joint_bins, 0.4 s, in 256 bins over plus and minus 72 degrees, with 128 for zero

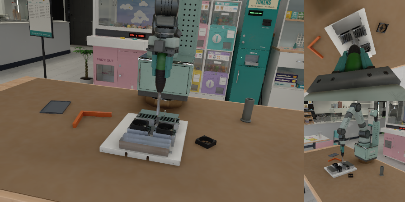R joints -12 21 -3 124 2 35 20, 376 29 240, 0 0 -100, 22 98 0, 37. Camera 1210 152 428, -93 -17 -33, -20 98 7

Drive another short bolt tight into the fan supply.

129 137 133 121 126 126 116 1
